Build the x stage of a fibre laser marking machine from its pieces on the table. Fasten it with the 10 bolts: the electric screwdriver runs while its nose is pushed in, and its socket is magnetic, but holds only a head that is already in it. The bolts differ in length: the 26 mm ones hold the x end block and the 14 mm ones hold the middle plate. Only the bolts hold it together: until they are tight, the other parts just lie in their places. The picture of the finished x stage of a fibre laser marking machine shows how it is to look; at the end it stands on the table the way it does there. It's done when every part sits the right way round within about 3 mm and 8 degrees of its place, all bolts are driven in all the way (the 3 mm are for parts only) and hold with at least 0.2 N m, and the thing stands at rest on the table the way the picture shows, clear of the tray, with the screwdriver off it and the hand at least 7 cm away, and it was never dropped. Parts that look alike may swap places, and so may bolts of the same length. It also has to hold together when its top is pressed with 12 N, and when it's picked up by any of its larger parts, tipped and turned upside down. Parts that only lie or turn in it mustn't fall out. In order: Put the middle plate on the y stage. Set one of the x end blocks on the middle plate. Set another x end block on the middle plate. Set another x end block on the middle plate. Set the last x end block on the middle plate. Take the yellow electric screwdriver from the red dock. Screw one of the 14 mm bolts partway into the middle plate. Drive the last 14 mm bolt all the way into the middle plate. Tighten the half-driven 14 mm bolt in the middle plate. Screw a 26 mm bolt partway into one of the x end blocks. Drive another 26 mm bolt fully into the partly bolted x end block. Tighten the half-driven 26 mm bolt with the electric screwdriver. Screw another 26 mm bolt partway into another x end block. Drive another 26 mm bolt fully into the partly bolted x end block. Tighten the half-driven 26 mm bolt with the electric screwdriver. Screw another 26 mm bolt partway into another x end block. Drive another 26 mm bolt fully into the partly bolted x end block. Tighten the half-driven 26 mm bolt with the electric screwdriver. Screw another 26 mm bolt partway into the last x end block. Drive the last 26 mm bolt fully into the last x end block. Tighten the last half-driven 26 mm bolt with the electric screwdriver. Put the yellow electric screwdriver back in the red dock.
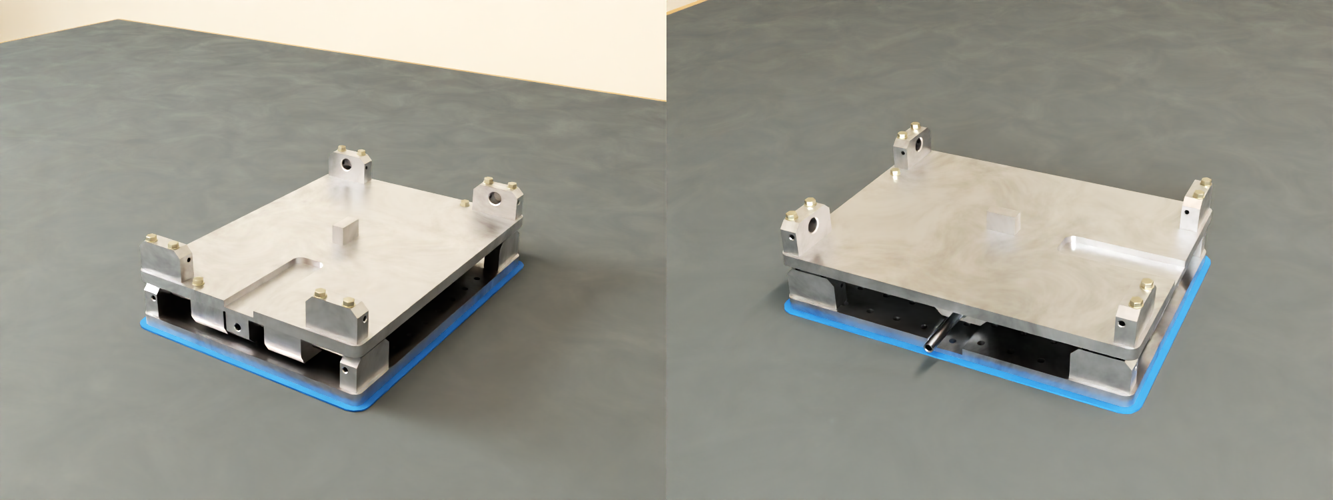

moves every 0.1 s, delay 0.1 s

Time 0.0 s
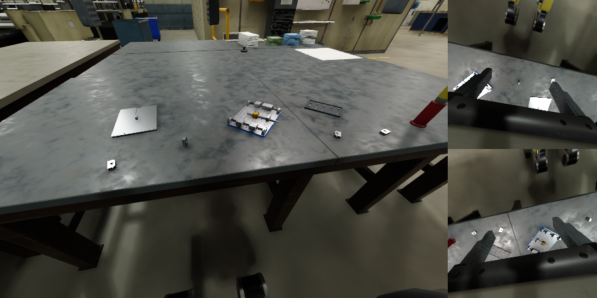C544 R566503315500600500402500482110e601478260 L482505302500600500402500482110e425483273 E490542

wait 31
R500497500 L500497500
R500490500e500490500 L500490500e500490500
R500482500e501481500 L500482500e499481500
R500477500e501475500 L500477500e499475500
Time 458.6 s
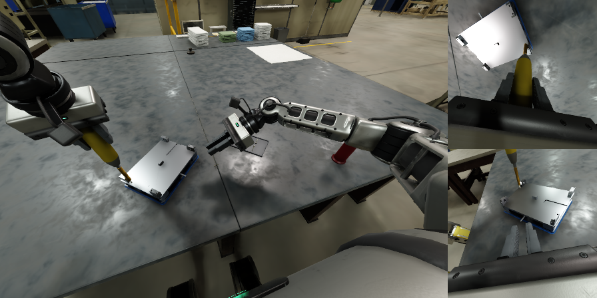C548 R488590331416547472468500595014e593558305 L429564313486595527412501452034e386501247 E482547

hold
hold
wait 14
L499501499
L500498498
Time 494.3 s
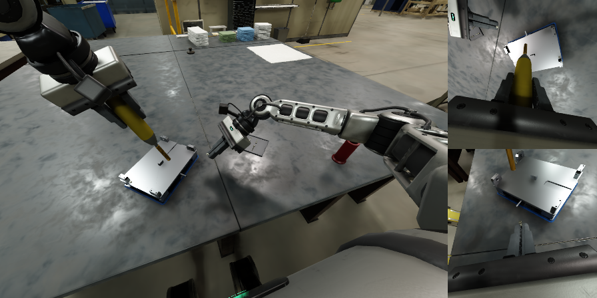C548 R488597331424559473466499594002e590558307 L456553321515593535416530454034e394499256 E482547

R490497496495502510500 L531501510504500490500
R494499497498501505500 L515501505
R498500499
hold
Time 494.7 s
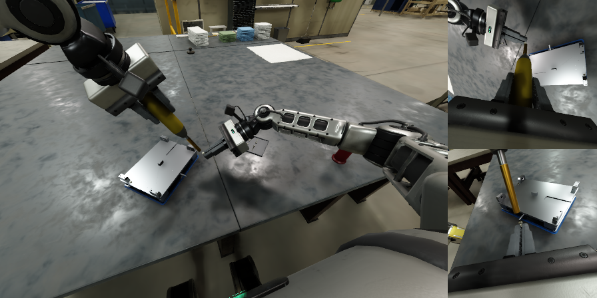C548 R485596330416547472468500595002e590561305 L467553325525589538420541456034e396500260 E482547

hold
L500499500
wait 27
R500499500500500500507
R499497499
R498494499
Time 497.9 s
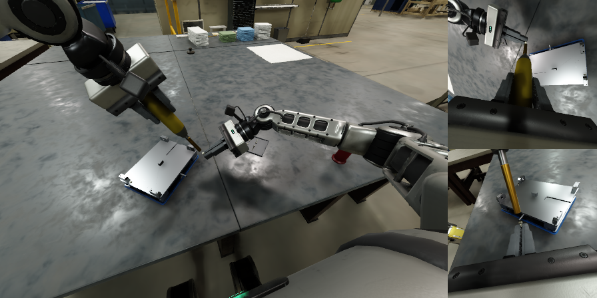C548 R485596330416547472468500595002e590561305 L467553325525589538420541456034e396500260 E482547

R497493499
R496493499
R497493499
R498495499
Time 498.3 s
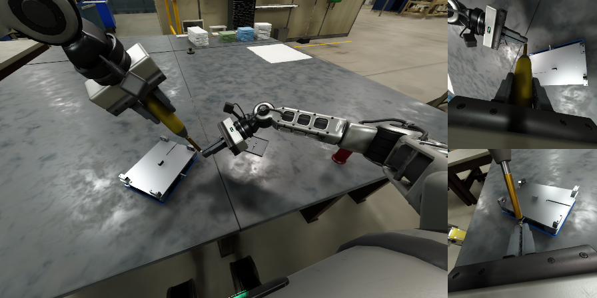C548 R484593330416547472468500595002e590560306 L467553325525589538420541456034e396500260 E482547

R498496499
R498496499
R497494499
R497493499500500500507
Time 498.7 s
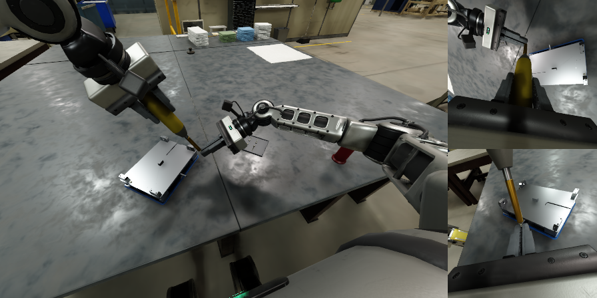C548 R483591329417548472469500595002e590559306 L467553325525589538420541456034e396500260 E482547

R497492499
R496492499
R497493499
R497494499
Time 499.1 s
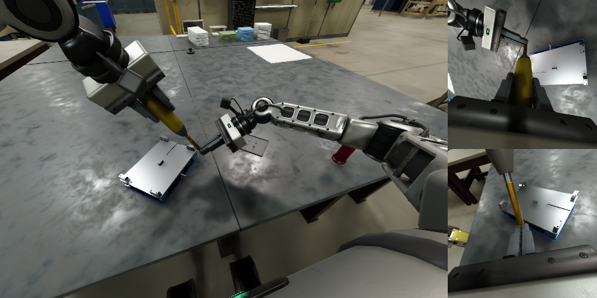C548 R482590329417548472469500595002e589558307 L466552325525589538420541456034e396500260 E482547

hold
hold
R500500499500499502507
R501504500
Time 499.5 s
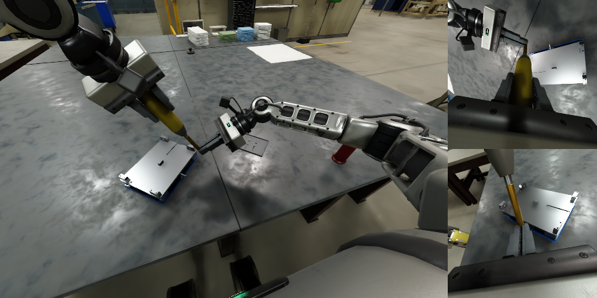C548 R482589329417548472469500595003e589559307 L466552325524589539420541456034e396500260 E482547

R501503500
hold
hold
hold
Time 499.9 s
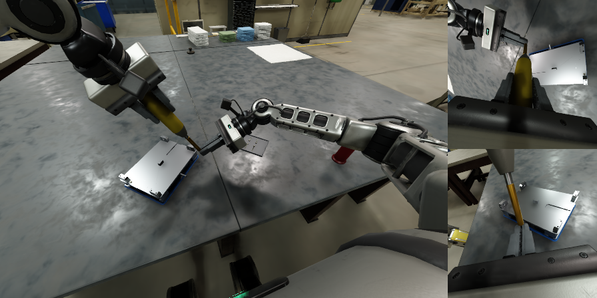C548 R482591329416547472468500595002e589559306 L467553325524589539420541456034e396500260 E482547

L500500500500500499500
hold
hold
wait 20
R499500500500500500515
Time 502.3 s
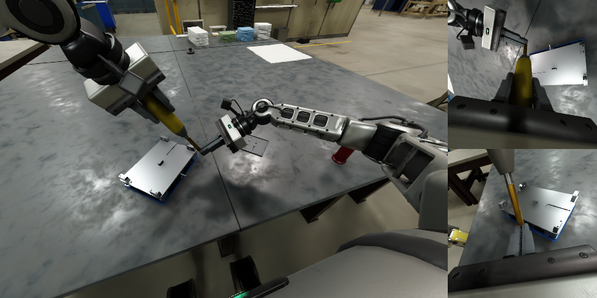C548 R482591329416547472468500595002e589559306 L466553325525589539420541456034e396500260 E482547

R499500500500500500511
hold
hold
hold
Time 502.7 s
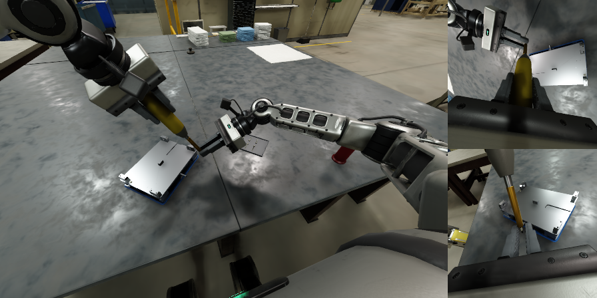C548 R482590329416547472468500595013e589559307 L467553325525589538420541456034e396501260 E482547

R501502500
R502503500
R505501501 L499499511499500505500
R510498503500500500504 L498501527497500512500e529491522
R513497504 L497502536495500516500
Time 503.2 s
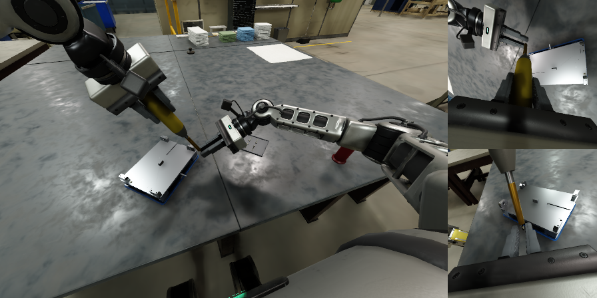C548 R484591330416547472468500595013e591559306 L466553328520591537418536455034e402499265 E482547

R513498504500500500496 L497502537495500517500
R513503510504496495500 L497502533496500515500
R515510519510490487496 L498504529496500513500
R515512524514486483500 L498506524497500511500
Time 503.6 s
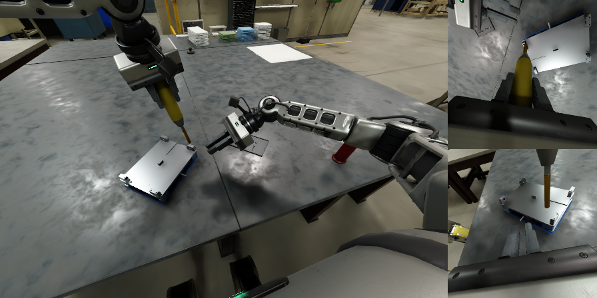C548 R490591334420553471464497593011e590556307 L465555344498596529412512453034e419499276 E482547

R516513526516485482500e479482518 L498508519498500509500
R518513526516485482500 L499510512499500506500
R518512527515486482500 L499512505
R518511528515486482503 L499509501
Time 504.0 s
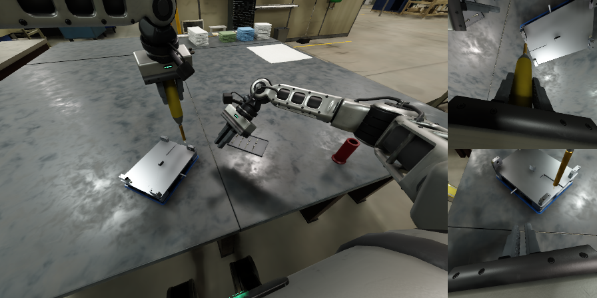C548 R497598345445578471442490581011e581550315 L465560351487596526412500453034e427503280 E482547

R518510528516485482500 L499503500500500500500
R518510528515485482495
R517510529515486482500
R516511528515487483500
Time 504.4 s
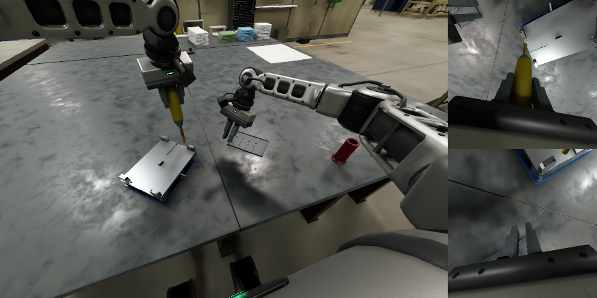C548 R505602357474595481423492564014e571545319 L464562351487596526412500453034e426503281 E482547

R516511525514488485504
R513512521511489488500
R509514516508492491500
R505511509505496494500
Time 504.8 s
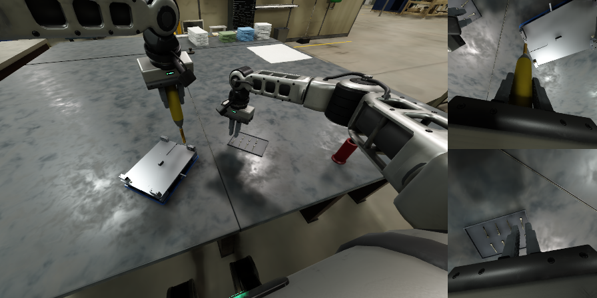C548 R511607368497600497412499548008e565544321 L464562351487596526412500453034e426503281 E482547

R502505503
hold
hold
hold
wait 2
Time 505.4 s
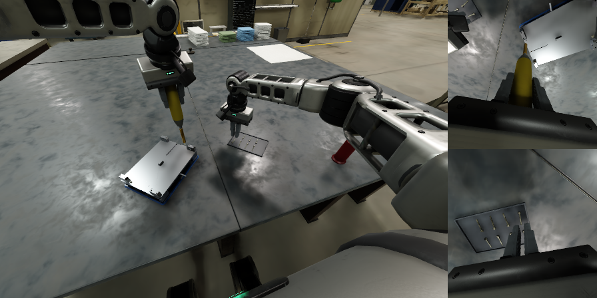C548 R512610369500600500411500546008e564544321 L464562351487596526412500453034e426503281 E482547

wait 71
L501500498
L502502496
L502503496
L501503498
L500503500
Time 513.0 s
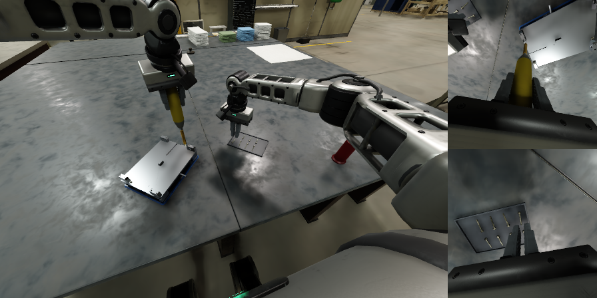C548 R512610369500600500411500546008e564544321 L465563350487596526412500453034e426503280 E482547

L500502500
L500501500
L501501499
L501501499e503498499
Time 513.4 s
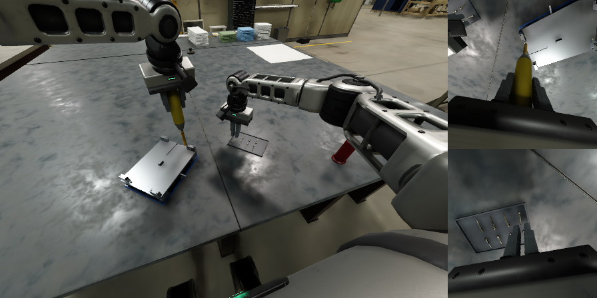C548 R512610369500600500411500546008e564544321 L465564350487596526412500453034e426504281 E482547

L500501500
hold
L500499500
hold
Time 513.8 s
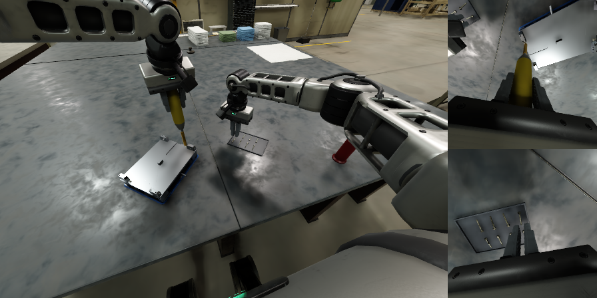C548 R512609369500600500411500546008e564543321 L465564350487596526412500453034e426503280 E482547

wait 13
L500500499
L500502499
L500503500
hold
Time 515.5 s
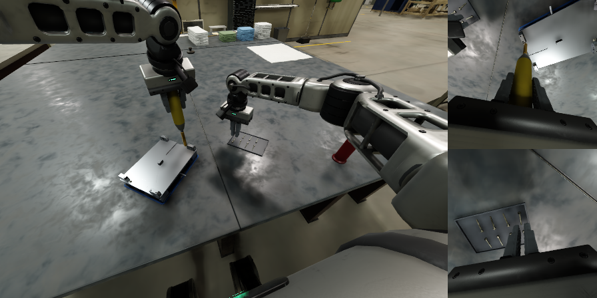C548 R512609369500600500411500546008e564543321 L465565350487596526412500453034e426503281 E482547

L500500500
L500501500
hold
hold
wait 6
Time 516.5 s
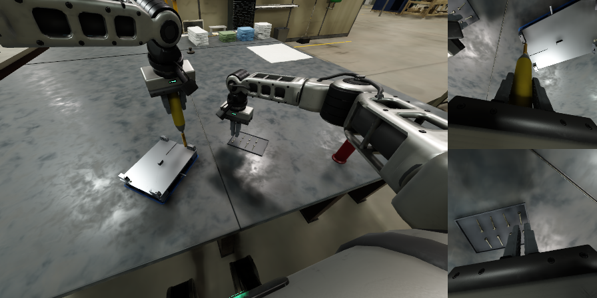C548 R512609369500600500411500546008e564543321 L465566350487596526412500453034e426504281 E482547

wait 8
R500503497500502500500 L500501500
R499507494500504500500 L500503500
R499509493500505500500 L500504500
R499508495501504500500 L500505500
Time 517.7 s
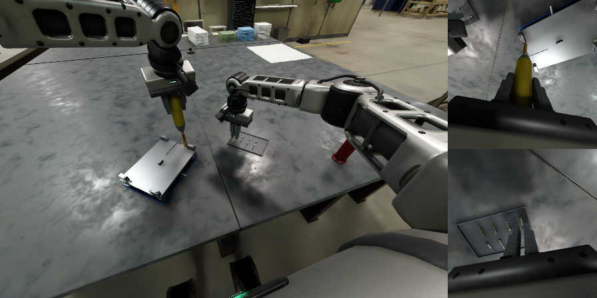C548 R512611367500600500414500551008e565545321 L465566350487596526412500453034e426504281 E482547

R499507497501503500500 L500505500
R499506498500502500500
R500505499
R500505500
